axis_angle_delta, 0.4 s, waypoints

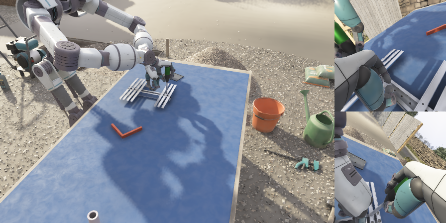R 786 -21 156, 17 11 -98, 56 81 19, 21, tips 22 38 153, 34 77 155, 9 81 154. L 684 -27 47, 1 -20 -98, -86 49 -11, 0, tips 24 -45 133, 27 -72 136, 8 -54 93. Base. Camera 1220 -1434 968, -23 77 -59, 95 30 2

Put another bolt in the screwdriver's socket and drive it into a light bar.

right position: 0.0 0.0 -0.8; rotation: 0.12 0.99 -0.04 0.8; gripper: 0.6; thumb: 0.3 2.1 -0.7; index: -0.2 -1.0 -0.3; middle: -0.1 -1.2 -0.5
left position: 0.1 -0.1 -0.1; rotation: -0.24 -0.97 -0.07 0.2; thumb: 0.0 0.0 0.0; index: 0.1 0.0 0.0; middle: 0.0 0.0 0.0
base: 0.0 0.0 0.0
